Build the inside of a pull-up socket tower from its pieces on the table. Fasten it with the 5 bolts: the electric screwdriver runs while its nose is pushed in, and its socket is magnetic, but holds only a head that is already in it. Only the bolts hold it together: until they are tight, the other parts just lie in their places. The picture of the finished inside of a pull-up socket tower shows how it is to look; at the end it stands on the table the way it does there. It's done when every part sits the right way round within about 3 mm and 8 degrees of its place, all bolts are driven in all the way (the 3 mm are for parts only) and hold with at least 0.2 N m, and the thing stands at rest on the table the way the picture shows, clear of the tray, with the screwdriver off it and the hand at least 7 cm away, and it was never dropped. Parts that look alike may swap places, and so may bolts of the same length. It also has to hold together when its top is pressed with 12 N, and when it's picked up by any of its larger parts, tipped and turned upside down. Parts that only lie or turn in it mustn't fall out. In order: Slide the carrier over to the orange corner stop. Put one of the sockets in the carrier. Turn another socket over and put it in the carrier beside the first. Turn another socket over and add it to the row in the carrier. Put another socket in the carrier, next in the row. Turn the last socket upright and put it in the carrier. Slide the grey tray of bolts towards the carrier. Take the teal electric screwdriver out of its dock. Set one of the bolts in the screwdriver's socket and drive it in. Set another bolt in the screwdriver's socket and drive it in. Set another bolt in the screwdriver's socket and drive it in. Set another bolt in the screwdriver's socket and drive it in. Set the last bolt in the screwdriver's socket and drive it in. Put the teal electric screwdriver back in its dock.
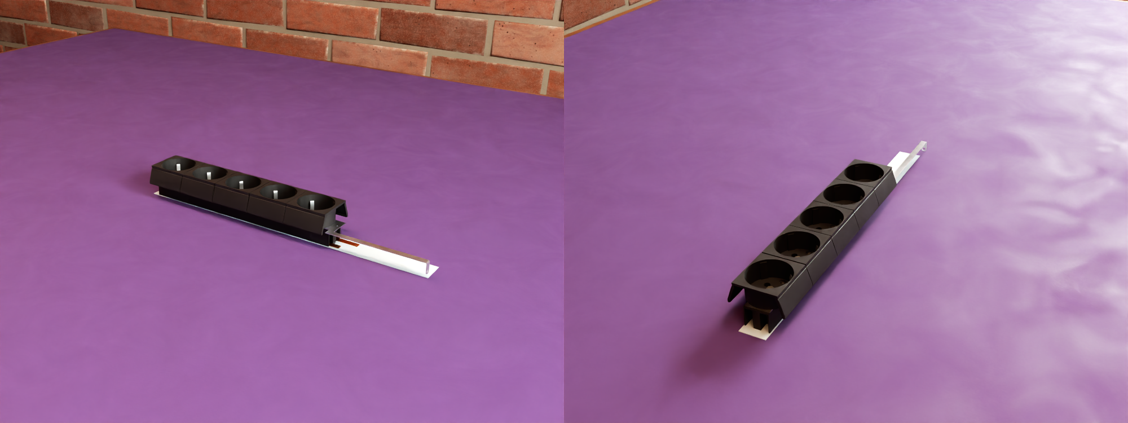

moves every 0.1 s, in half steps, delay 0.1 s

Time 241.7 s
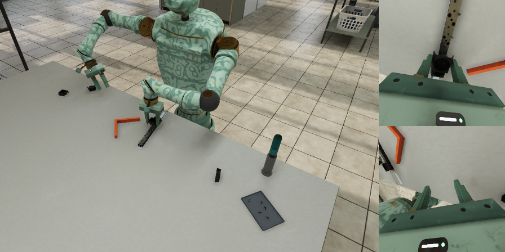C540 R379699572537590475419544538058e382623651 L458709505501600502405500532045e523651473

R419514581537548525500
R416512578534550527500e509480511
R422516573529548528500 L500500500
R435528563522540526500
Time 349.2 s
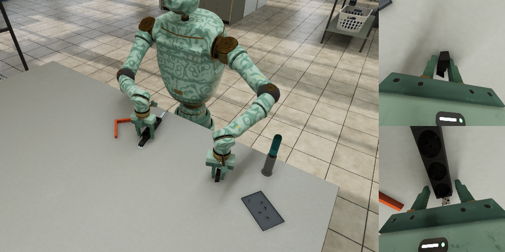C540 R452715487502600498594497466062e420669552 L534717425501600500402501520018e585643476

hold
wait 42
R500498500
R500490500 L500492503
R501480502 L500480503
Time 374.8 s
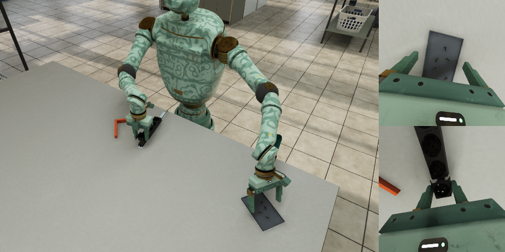C540 R449710477501600499594499467045e424660545 L575709386514594469408500460110e583641474

R500508500
R500506503
hold
R498502501
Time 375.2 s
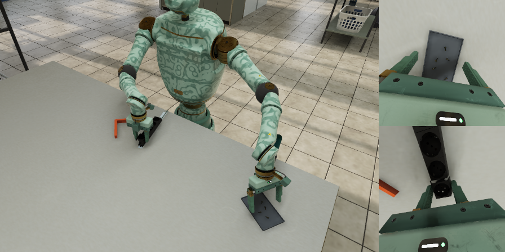C540 R449712477500600499594499467045e425661545 L575709386514594469408500460110e583641474

hold
hold
R503500500
hold
R500500503
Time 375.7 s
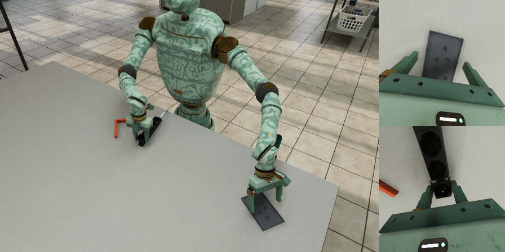C540 R449712477501600499594499467045e425661545 L575709386514594469408500460110e583641474

hold
R498502501
hold
R502502499
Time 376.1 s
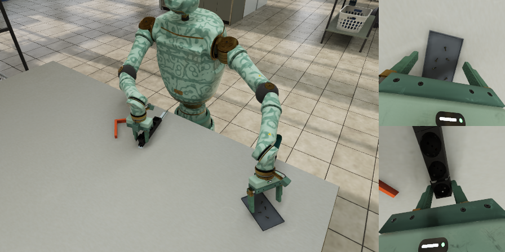C540 R449712477500600499594499467045e425661545 L575709386514594469408500460110e583641474

R500502497
R500502500
R498504501
hold
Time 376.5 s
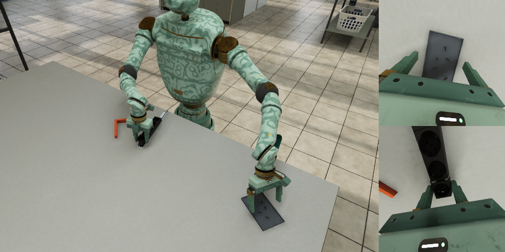C540 R449713477500600499594499467045e425661545 L575709386514594469408500460110e583641474

R501504502
R501504502
R501504502
R500502503
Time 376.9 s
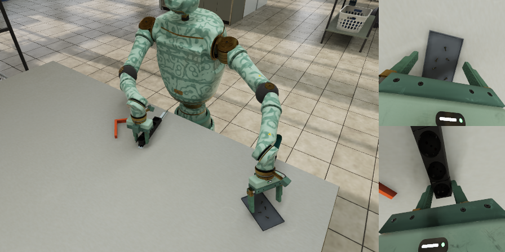C540 R449714477500600499594499467045e425662545 L575709386514594469408500460110e583641474

R500502503
hold
R501502502
hold
R501502502
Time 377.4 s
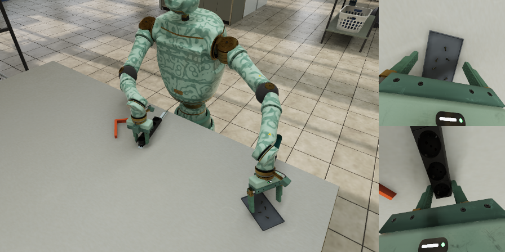C540 R449715477500600498594499467045e425662545 L575709386514594469408500460110e583641474

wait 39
R500500500
hold
hold
hold
R500500500
R502500499
hold
hold
